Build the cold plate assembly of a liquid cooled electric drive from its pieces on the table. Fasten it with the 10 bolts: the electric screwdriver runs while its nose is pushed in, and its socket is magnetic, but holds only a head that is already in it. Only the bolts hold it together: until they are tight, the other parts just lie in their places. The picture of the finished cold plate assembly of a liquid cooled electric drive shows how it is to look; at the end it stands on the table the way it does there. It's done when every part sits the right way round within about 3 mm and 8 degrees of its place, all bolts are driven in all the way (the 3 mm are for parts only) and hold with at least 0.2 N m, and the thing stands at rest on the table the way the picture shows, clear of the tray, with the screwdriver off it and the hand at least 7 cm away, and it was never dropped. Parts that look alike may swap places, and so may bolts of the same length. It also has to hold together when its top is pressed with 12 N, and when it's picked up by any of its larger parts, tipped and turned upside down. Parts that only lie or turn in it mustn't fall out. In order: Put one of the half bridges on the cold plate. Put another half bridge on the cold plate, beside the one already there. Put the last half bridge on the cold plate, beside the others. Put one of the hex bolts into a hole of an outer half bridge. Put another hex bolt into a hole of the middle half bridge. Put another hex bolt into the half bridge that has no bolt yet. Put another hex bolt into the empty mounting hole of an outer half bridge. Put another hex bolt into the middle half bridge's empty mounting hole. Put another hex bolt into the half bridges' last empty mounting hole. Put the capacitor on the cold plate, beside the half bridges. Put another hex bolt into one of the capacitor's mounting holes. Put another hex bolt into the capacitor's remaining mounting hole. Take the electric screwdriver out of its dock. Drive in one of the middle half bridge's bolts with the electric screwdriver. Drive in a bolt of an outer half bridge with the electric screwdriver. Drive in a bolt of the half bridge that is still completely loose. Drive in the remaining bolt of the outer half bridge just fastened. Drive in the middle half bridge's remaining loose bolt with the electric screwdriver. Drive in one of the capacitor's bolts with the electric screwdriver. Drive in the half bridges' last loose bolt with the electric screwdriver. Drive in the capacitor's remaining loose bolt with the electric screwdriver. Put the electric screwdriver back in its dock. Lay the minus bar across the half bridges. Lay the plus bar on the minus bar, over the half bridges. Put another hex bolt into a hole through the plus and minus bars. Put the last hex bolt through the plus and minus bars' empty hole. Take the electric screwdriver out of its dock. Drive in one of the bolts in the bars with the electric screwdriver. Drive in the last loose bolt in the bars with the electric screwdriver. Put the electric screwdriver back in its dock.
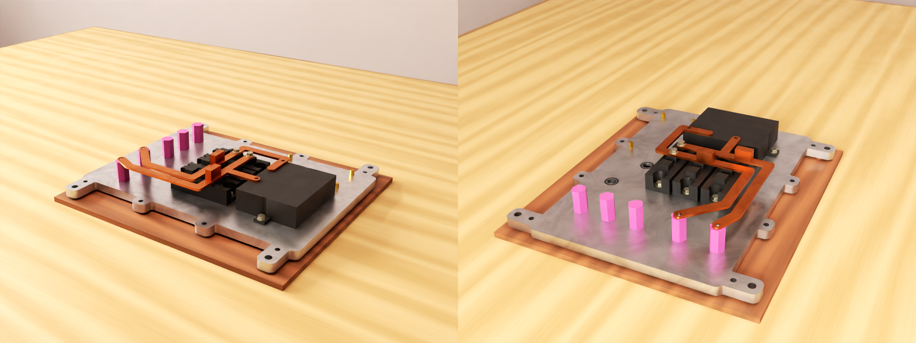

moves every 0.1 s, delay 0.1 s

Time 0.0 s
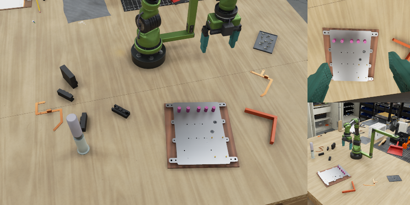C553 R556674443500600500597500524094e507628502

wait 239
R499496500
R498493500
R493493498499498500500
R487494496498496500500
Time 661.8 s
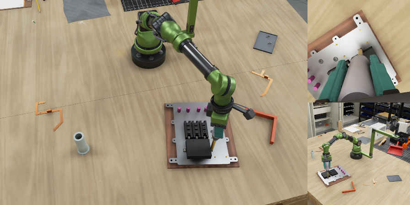C553 R559717385514599495467500406038e510661454

R500504500
hold
R500504499
R500504500
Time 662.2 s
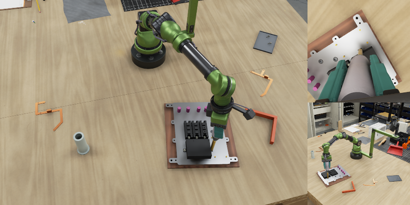C553 R559717385514599495467500406038e510661454

R500504500
R500504500
hold
hold
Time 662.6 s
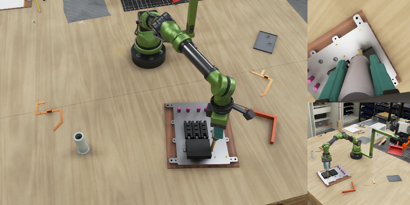C553 R559717385514599495467500406038e510661454

R500504500
hold
R500504500
hold
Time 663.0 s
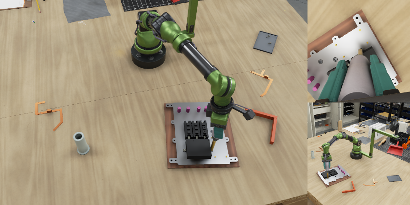C553 R559718385514599495467500406038e510661454

hold
hold
hold
R500504500
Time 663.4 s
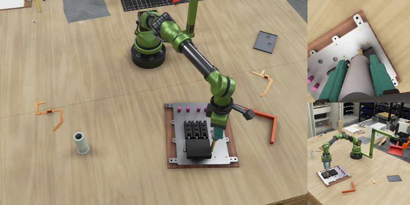C553 R559718385514599495467500406038e510661454

hold
hold
hold
hold
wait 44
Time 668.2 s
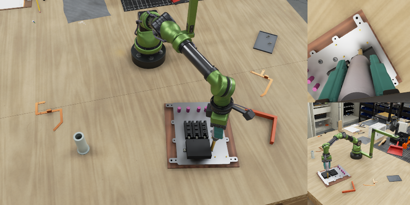C553 R559718385514599495467500406038e510661454

hold
hold
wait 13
R500500500
R499496500
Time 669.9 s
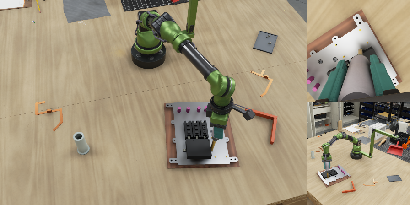C553 R559718385514599495467500406038e510661454

R499488500
R498478501
R495469501500499500500
R490468501
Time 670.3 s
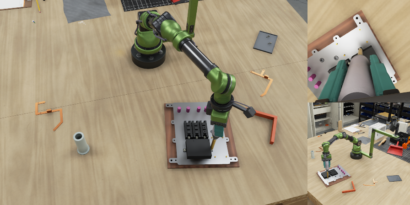C553 R558711385514599495467500406038e511660455

R481469501500498501500
R472473502500497502500
R462481502500496502500e476485506
R456488503500495502500
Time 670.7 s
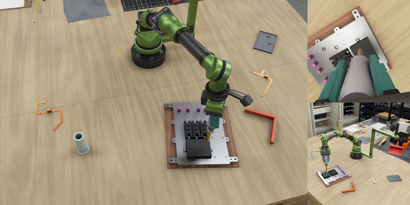C553 R550700386513599495470500405038e508656457

R451492503500494502500
R448494504500494502500
R446495503500494502500
R447494502501494502500
